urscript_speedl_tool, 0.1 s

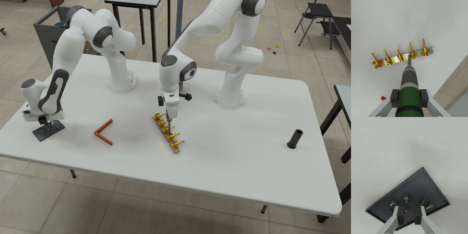R -692 1038 945, 0 100 0, 99 0 12, 15. L -15 852 875, 0 100 0, 20 0 -98, 32. Camera 1075, 1 72 70, 100 -2 0

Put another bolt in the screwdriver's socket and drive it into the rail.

speedl(in_tool([-0.012, -0.011, 0.020, 0.00, 0.01, -0.08]), a=5) # right
rq_move(224) # right
speedl(in_tool([-0.002, -0.003, 0.014, 0.00, 0.00, 0.00]), a=5) # left
rq_move(254) # left
